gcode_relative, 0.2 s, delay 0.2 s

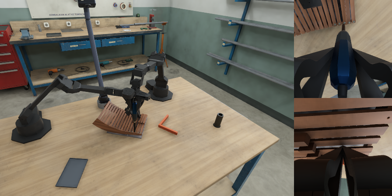R 291 149 46, 37 43 -82, -77 64 -1, 0. L 399 60 208, 12 -17 -98, 80 60 0, 27. Camera 1048 -253 751, -72 43 -54, 49 87 4

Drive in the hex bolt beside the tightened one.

T1 G91 G1 X-0.4 Y-0.4 Z-0.3 A-0.2 B0.0 C0.0 S0.0
T2 G91 G1 X0.0 Y0.0 Z0.0 A0.0 B0.0 C0.0 S22.4
